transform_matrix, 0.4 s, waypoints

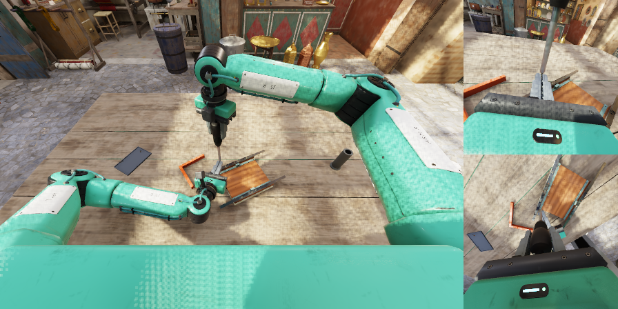R 516 48 271, -2 1 -100, -50 -86 0, 37. L 504 52 99, 95 -25 -18, -26 -97 0, 2. Base. Head 0 52. Camera 131 1 649, 61 0 -79, 0 -100 0
right matrix: 0.865 -0.502 -0.016 0.516 -0.502 -0.865 0.010 0.048 -0.018 0.000 -1.000 0.271; gripper: 0.037
left matrix: 0.174 -0.257 0.951 0.504 -0.044 -0.966 -0.253 0.052 0.984 0.002 -0.180 0.099; gripper: 0.002
base: 0.000 0.000 0.000
head: 0.000 0.908

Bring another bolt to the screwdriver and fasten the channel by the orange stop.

right matrix: 0.973 -0.229 -0.016 0.516 -0.229 -0.973 0.004 0.049 -0.017 -0.001 -1.000 0.270; gripper: 0.028
left matrix: 0.181 -0.258 0.949 0.504 -0.046 -0.966 -0.253 0.052 0.982 0.002 -0.187 0.099; gripper: 0.000
head: 0.002 0.908
